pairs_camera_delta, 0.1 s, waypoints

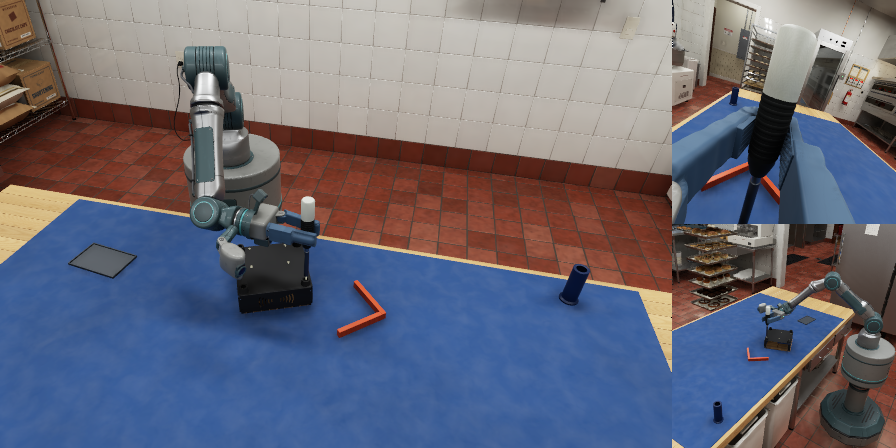R -54 31 1068, 95 21 -22, -30 55 -78, 26. Base. Camera 884, 3 -81 -59

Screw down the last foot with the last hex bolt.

position x=+0 y=+5 z=+5 rotation rx=+0.5 ry=-0.4 rz=+0.5 grip=-26 | base forward=+0 left=+0 turn_left=+0.0
